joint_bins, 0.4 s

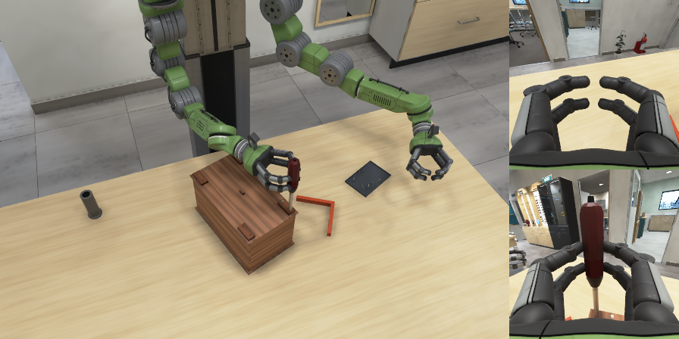R joints -9 -16 64 66 57 -34 57, 691 -15 1098, 87 49 6, 50 -87 -4, 22, tips 19 -20 145, 18 18 145, -18 19 145, -18 -20 145. L joints 35 22 51 19 90 -67 30, 751 424 982, 91 -34 -25, -35 -94 0, 12, tips 18 14 130, 18 -13 130, -18 -14 130, -18 14 131. Torso joints 654. Base. Camera 1341 -361 1988, -61 23 -76, 34 94 0

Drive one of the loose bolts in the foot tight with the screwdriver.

128 128 127 128 129 129 127 16 128 128 128 128 128 128 128 128 128 128 128 128 128 128 128 128 128 128 128 24 128 128 128 128 128 128 128 128 128 128 128 128 128 128 128 128
